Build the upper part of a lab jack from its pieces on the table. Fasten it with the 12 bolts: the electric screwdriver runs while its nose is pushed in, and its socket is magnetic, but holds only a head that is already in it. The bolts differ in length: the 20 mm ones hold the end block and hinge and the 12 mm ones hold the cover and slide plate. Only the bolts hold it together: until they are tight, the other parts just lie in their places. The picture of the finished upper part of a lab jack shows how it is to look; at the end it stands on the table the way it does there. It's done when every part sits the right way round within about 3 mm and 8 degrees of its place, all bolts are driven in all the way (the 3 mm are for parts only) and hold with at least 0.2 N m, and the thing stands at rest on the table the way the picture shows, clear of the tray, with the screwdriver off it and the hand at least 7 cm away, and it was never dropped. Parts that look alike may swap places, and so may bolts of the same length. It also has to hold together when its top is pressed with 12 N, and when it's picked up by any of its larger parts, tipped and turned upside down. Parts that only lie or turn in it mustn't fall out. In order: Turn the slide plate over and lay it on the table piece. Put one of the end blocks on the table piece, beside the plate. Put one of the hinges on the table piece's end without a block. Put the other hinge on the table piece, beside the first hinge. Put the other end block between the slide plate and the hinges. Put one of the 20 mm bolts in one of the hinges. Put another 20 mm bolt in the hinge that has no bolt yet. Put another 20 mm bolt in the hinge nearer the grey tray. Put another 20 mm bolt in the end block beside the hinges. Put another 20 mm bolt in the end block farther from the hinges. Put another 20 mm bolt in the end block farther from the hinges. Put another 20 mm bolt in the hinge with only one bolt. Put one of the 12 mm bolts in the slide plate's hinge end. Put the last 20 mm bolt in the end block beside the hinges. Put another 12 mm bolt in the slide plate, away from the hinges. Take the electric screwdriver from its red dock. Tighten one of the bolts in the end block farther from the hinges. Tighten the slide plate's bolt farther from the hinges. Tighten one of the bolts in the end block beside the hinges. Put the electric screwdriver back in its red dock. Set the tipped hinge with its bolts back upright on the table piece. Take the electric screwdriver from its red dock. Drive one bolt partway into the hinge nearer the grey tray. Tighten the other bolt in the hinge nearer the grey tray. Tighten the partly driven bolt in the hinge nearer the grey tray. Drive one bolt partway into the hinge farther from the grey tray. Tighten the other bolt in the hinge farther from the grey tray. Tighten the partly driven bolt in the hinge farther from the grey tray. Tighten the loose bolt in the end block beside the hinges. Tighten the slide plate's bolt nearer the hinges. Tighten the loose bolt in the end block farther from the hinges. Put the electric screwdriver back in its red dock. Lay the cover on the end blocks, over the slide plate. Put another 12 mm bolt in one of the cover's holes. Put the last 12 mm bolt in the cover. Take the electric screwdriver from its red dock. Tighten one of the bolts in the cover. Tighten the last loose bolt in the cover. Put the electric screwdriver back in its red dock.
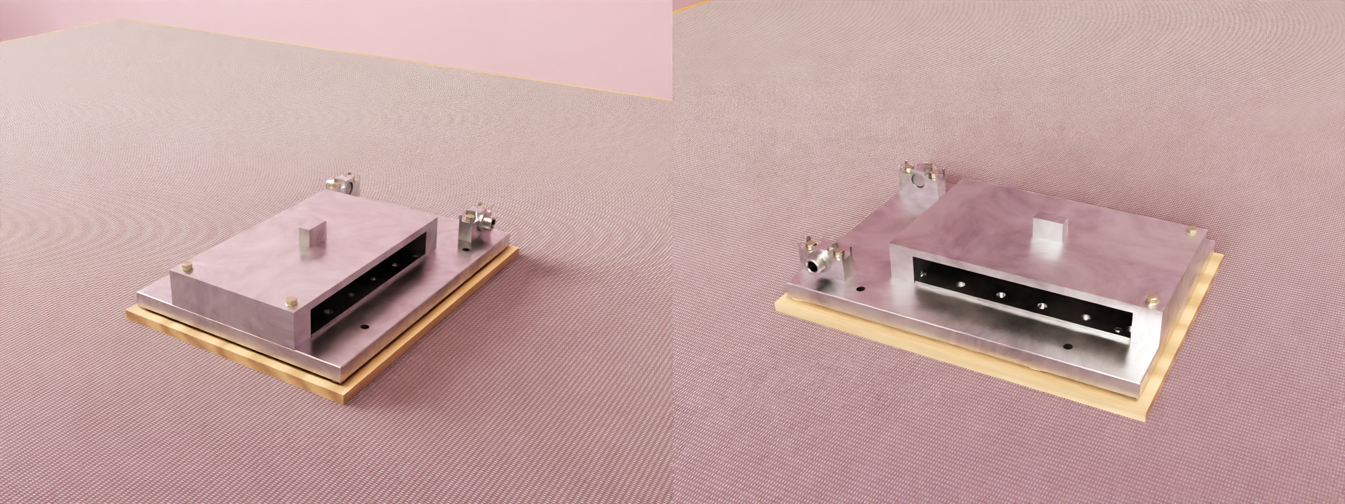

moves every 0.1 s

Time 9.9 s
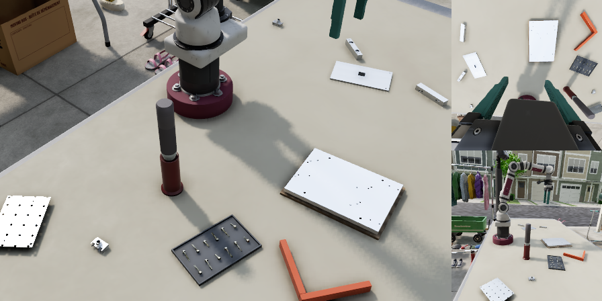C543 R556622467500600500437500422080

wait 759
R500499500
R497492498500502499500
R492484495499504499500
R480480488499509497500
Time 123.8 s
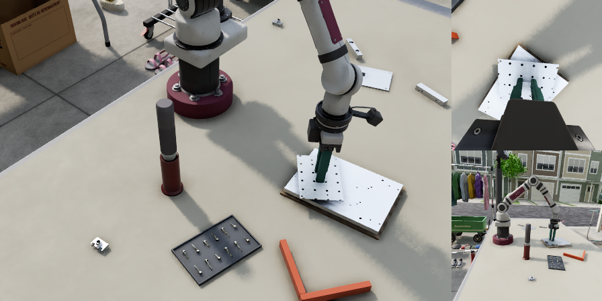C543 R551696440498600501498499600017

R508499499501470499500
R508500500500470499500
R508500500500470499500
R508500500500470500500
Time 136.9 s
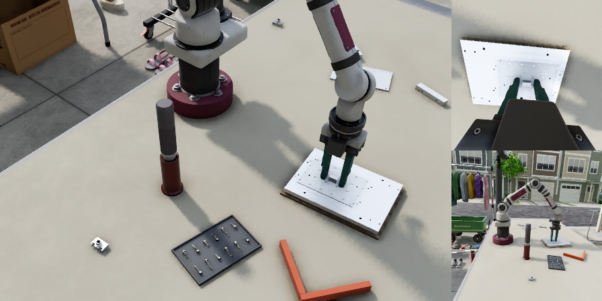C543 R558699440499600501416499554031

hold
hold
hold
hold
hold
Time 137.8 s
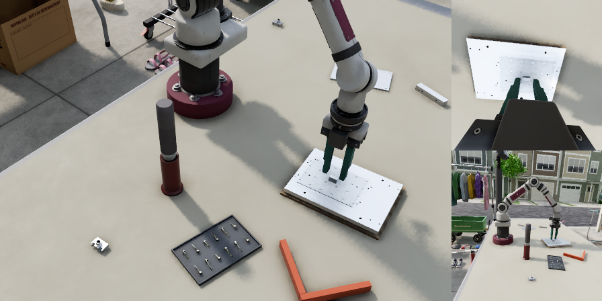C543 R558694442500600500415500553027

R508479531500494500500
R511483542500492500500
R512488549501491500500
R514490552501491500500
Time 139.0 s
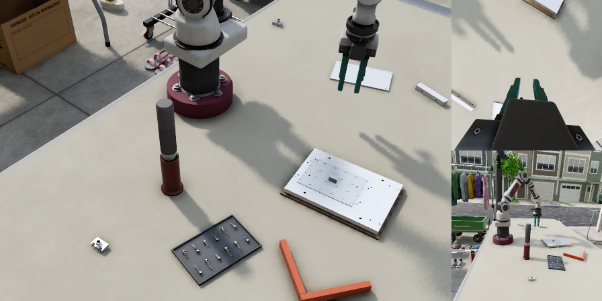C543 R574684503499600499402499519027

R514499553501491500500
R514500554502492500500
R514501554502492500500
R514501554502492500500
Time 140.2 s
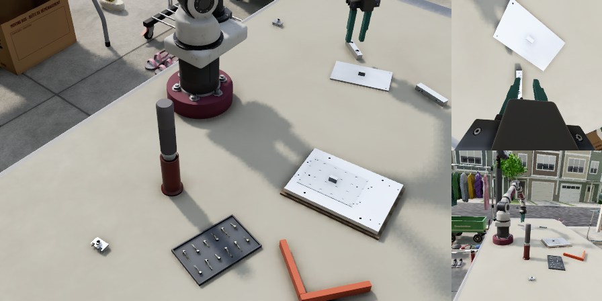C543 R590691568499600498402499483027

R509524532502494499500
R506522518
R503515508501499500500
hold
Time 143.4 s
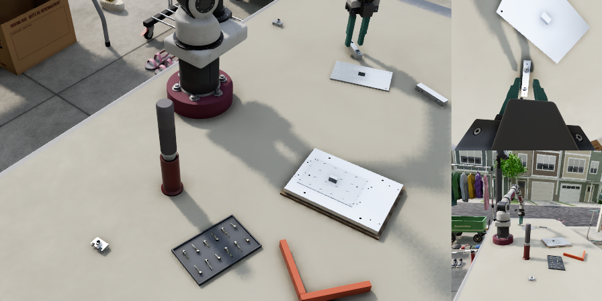C543 R592699575499600500402499478027

R501502500
R502504500
R503508500
R502513499
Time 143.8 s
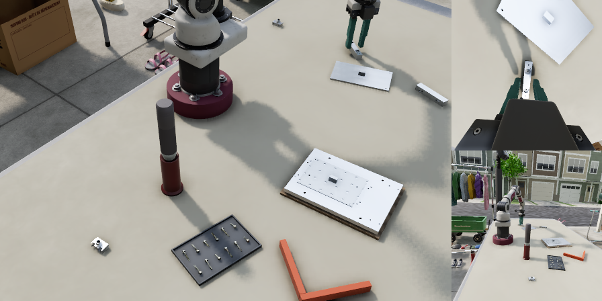C543 R593701575499600500402499478027

R500513499
hold
hold
hold
R500500500500500499473
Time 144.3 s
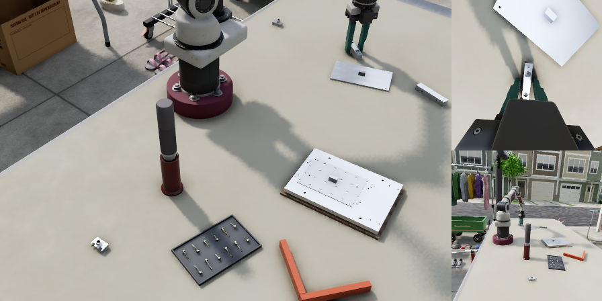C543 R593704575499600500402499478027

hold
R500500500500500500500
hold
hold
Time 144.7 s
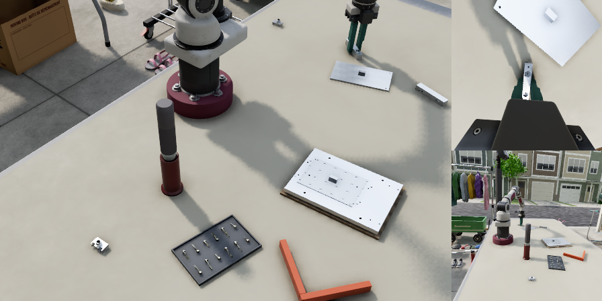C543 R593704575500600500402500478014

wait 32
R500497500
R500490500
R499482497
R496474492500501500500
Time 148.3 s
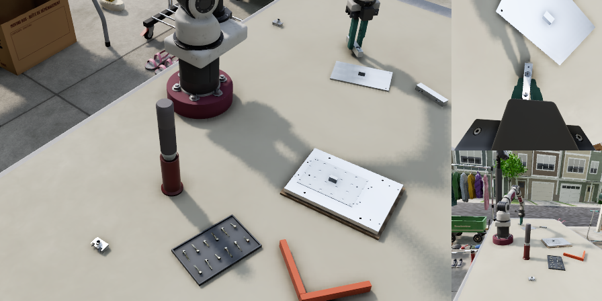C543 R593701575500600500402500478014

R492472482500504500500
R486474469500507501500
R482480459499508501500
R481484455499509501500
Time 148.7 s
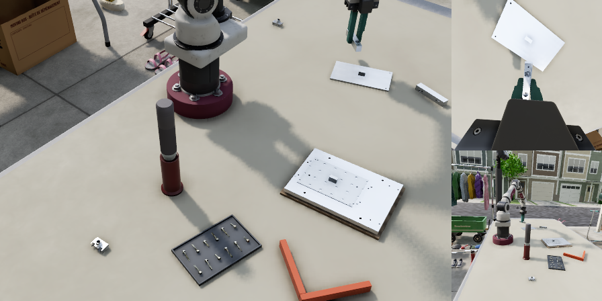C543 R588689563501600501401501486014

R481488454499509501500
R480491452499509501500
R480492451499509501500
R480493451499509501500
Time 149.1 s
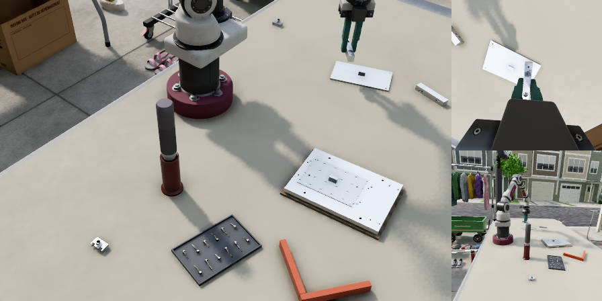C543 R580685544501600501400501499014

R481494451498508501500
R481496451498508501500
R481498450499509501500
R482499449499509501500
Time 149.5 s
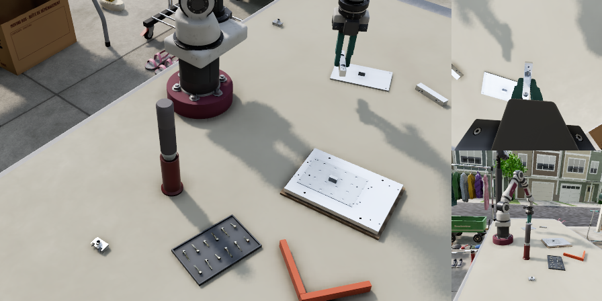C543 R572683523500600501401500511014

R481499449499508501500
R480499451498508501500
R479499451498508501500
R479500451498508501500
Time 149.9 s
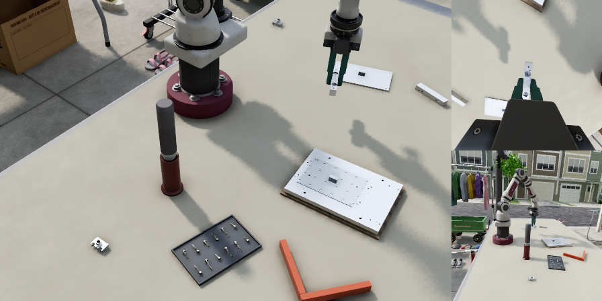C543 R565683505500600501402500522014

R479501451499509501500
R479503451499509501500
R480503451498509501500
R481504451498509501500
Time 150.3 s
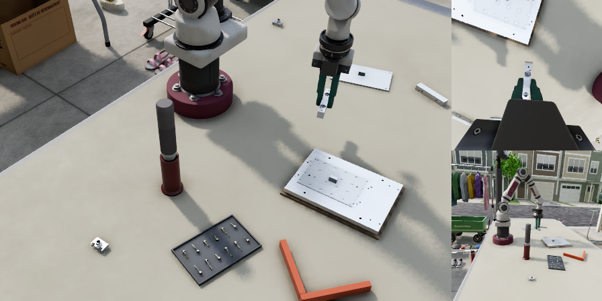C543 R556683483500600501406499535014

R481506451498509500500
R481509451499509500500
R481512452499509501500
R482515453498509501500
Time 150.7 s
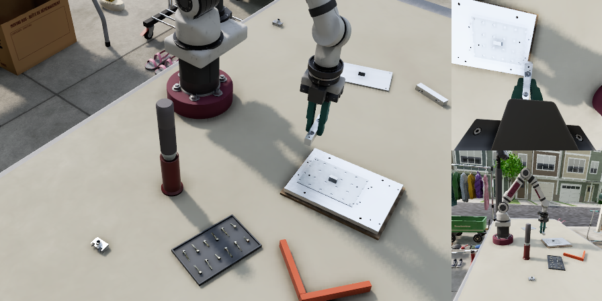C543 R548687463500600502412499547014

R484517459498508501500
R488520472498505500500
R493520485
R497516493499501500500
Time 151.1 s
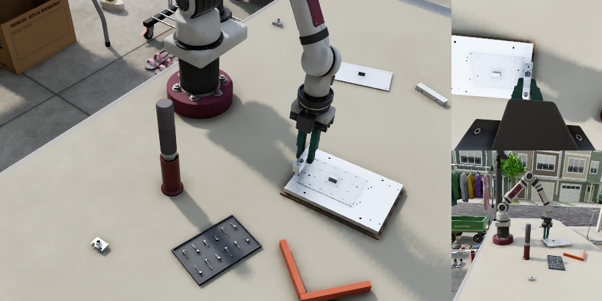C543 R543695451500600500415500553014

R499510498
hold
R500501500
hold
hold
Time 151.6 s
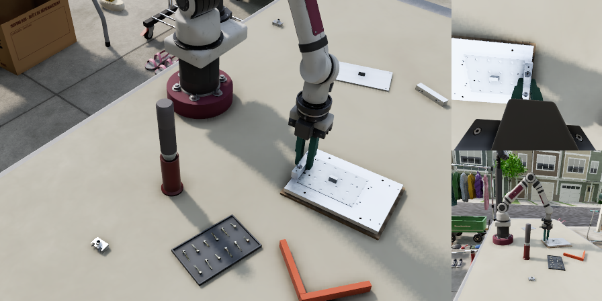C543 R543698450500600500416500554014

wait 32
R500501500
R499502499
R499503499
R499503500
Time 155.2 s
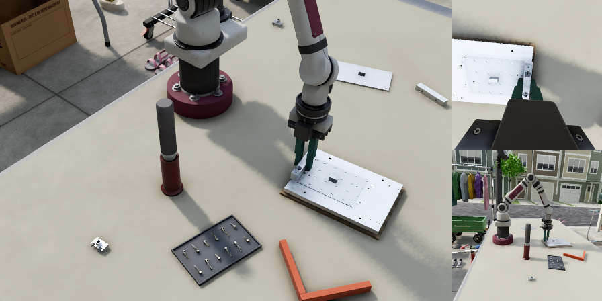C543 R543698450500600500416500554014

R499503500
R500503500
hold
hold
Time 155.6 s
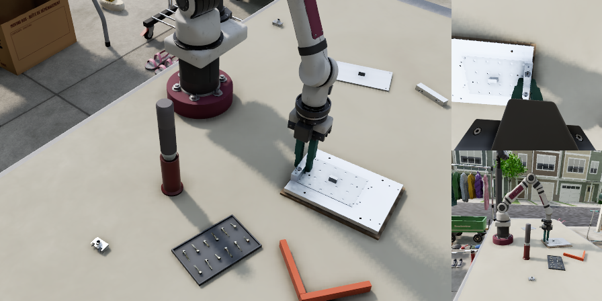C543 R543699450500600500416500554014

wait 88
R499502500500500500514
R499502500500500500510
hold
hold
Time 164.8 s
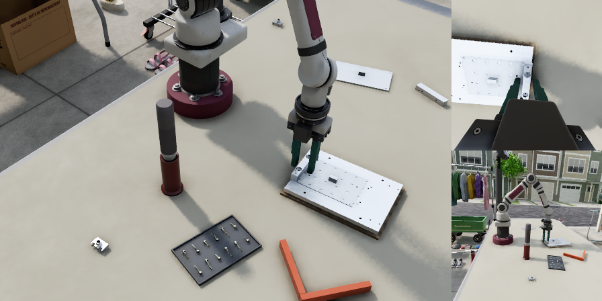C543 R543700450500600500416500554027

R500500500
R500495500
R500488500
R495481495500502501500
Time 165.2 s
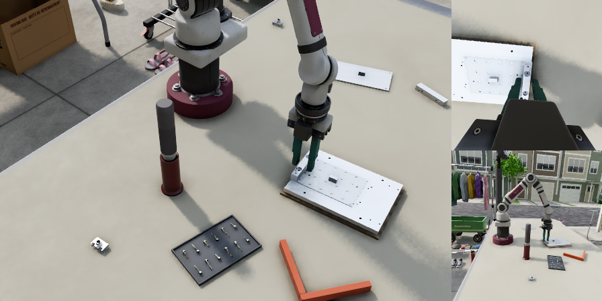C543 R543697450500600500416500554024

R489477487500506502506
R480479476499510504500
R472484468499514506500
R467489463499516506500
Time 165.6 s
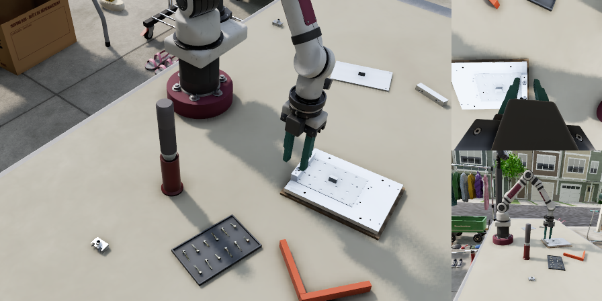C543 R535689441495600499423497564030

R465492461498517507500
R462494463498518508500
R459495466498518508500
R458496469498518507500
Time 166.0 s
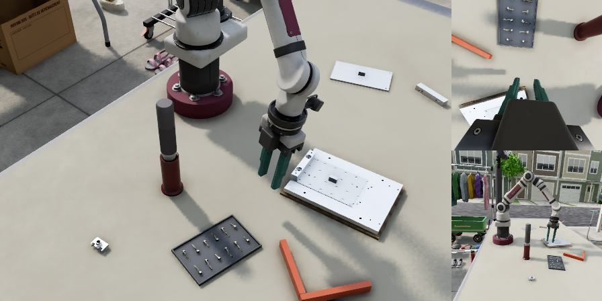C543 R522686427487599500440492580030

R457497471498518507500
R456498472498518508500
R456499473498518508500
R455499474498519508500
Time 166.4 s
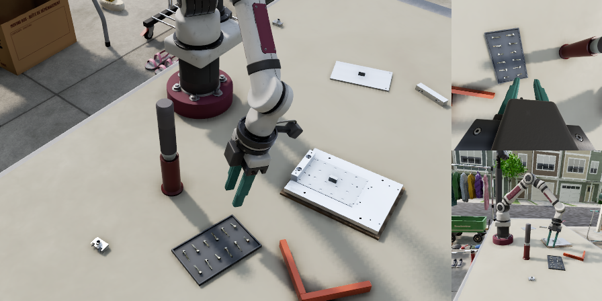C543 R502685414477597504467489594030

R453499476498519508500
R452499478498519508500
R453500479498519509500
R452502481498519509500
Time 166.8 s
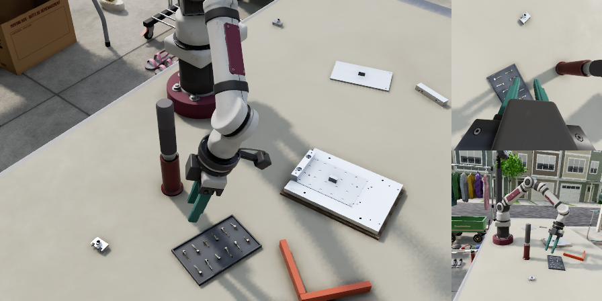C543 R483684404469595510495488599030

R451503483497519509500
R450504487497520508500
R448505491498521509500
R448508496498521509500
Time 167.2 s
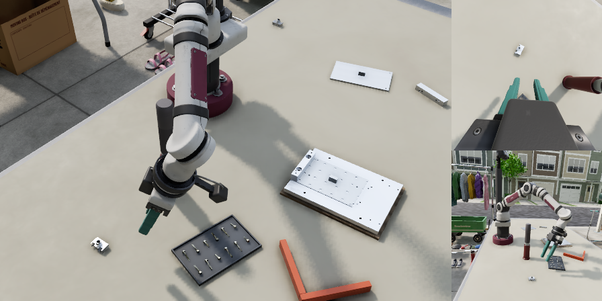C543 R462685399463591518525491596030

R449512500498522509500
R455517502498520508500
R462523503498516507500
R475524502499510505500
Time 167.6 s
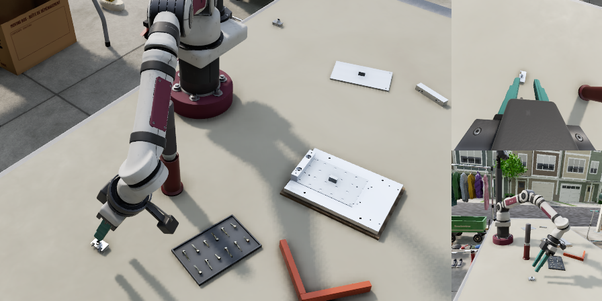C543 R445691399460588526550497587030

R487521501499505503500
R495513500499502502500
R498506500
hold
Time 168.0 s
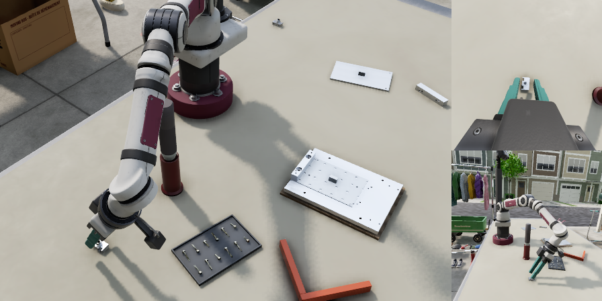C543 R440698400459587529557500582030

hold
hold
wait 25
R500504500
R500510500
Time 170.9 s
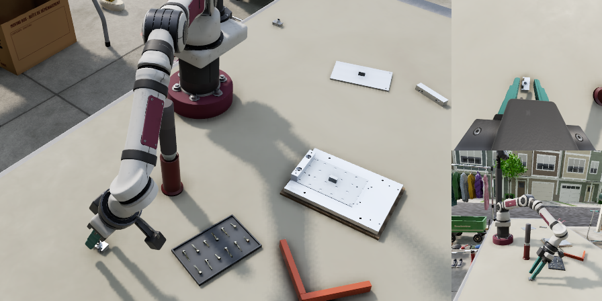C543 R440699400459587529556500583030

R500512499
R500510499
R500506499
hold
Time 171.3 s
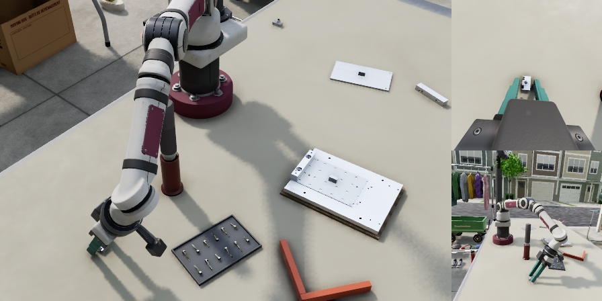C543 R440703399459586529557500583030

hold
R500500500500500500470
hold
hold
hold
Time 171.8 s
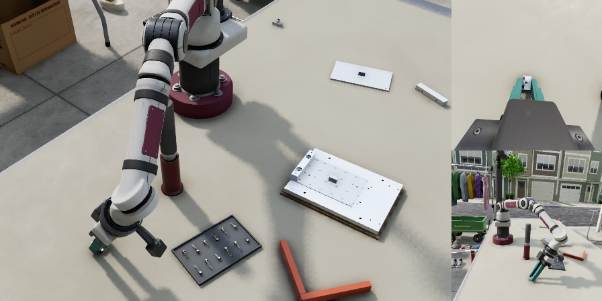C543 R440703399459586529556500583017

hold
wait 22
R500498500
R500492500
R501485502499500499500
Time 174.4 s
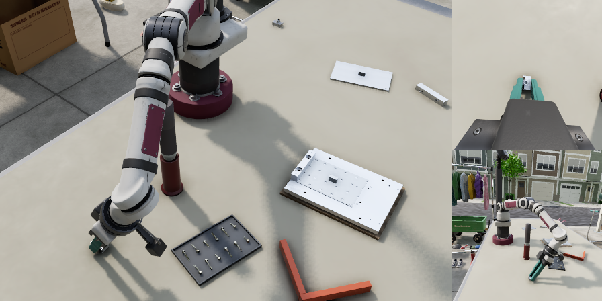C543 R440702399459587528556500583017

R502479508496502494500
R504477515492503488500
R507483523488505482500
R510489528484506477500
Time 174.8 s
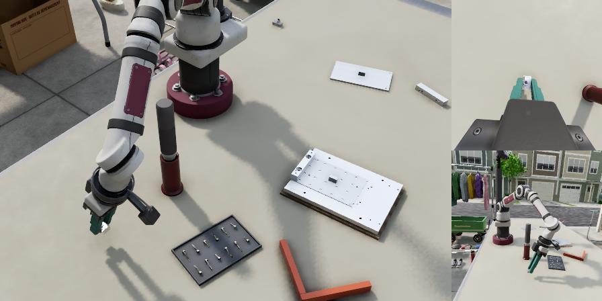C543 R441694405473594519559500581017

R510493530482507475500
R510493531482507476500
R509495530482507477500
R508497527483506479500
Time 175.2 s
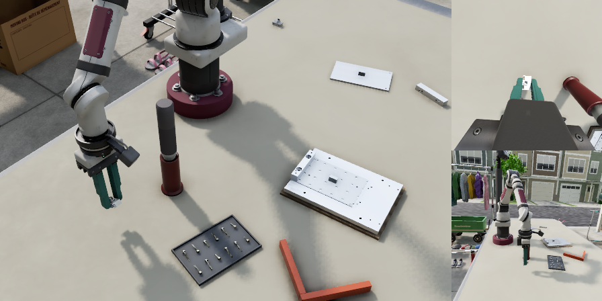C543 R446691417507600494567500575017

R507499524484505482500
R507500522485505484500
R506502522486505484500
R506502521486504485500
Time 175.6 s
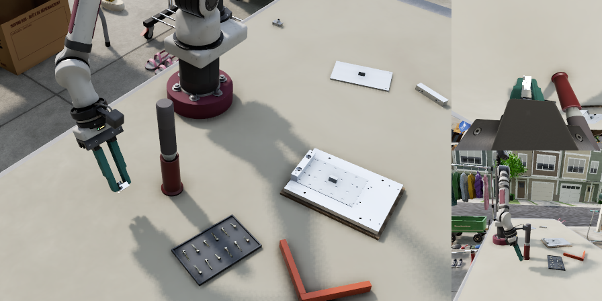C543 R449691427530591470572499569017

R507502522484504485500
R508503524483505484500
R509506526481505483500
R509510526480505484500
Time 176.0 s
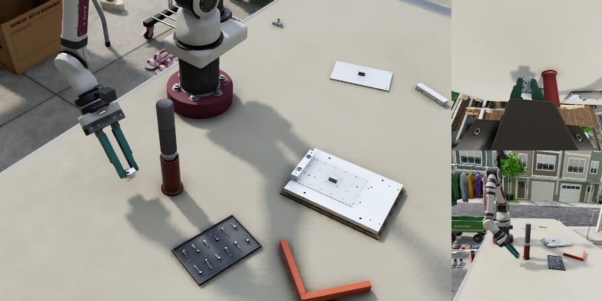C543 R452692436546571447577499564017

R507515522482504487500
R505518517486503490500
R504516510492502494500
R502512504
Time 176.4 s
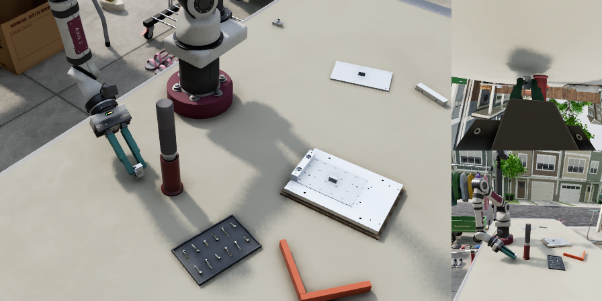C543 R454698444552550431580499559017

R501507501500499500500
R501503501500499500500
hold
hold
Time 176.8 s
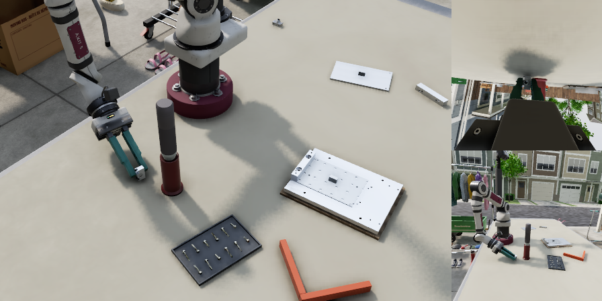C543 R454700444552550431580499560017

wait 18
R500501500
R500503500500500500529
R500503500
hold
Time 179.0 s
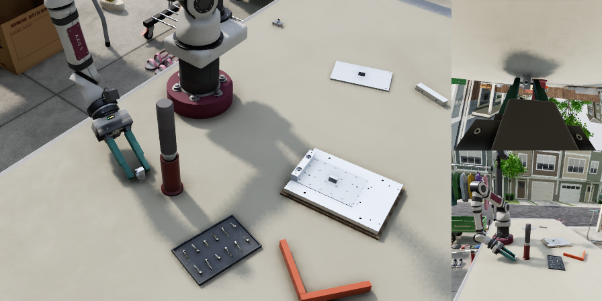C543 R454701444552550431580499560036

hold
hold
R500495500
R500489500500497500500
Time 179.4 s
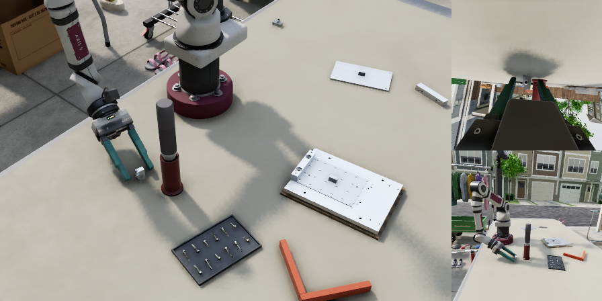C543 R454701444552550431580499560046

R501489500500489499500
R501493500499480498500
R500497500499475498500
R500498501500472498500
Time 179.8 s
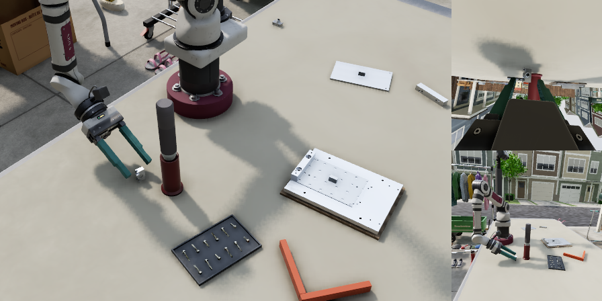C543 R455697444565549442567499574046

R500499501500471498500
R500499501500471498500
R500500501499471498500
R500500500499471498500
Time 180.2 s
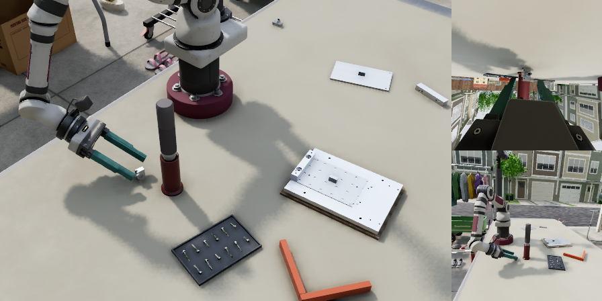C543 R455696445585547475530497595046

R501500500500471498500
R501499501500471498500
R501499501499471497500
R500500501499471497500
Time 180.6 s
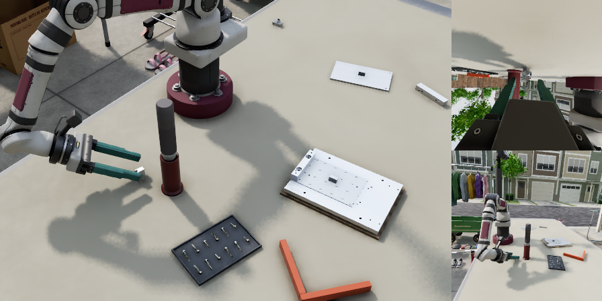C543 R454696445589544512487498599046

R501501501500472498500
R501501501500473498500
R501502500500478498500
R500503500500484499500
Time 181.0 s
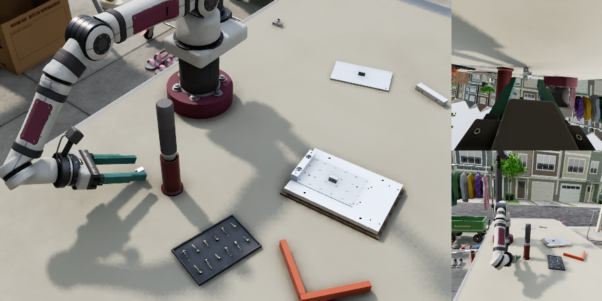C543 R454696446578541546449499586046

R500503501500491499500
hold
hold
hold
hold
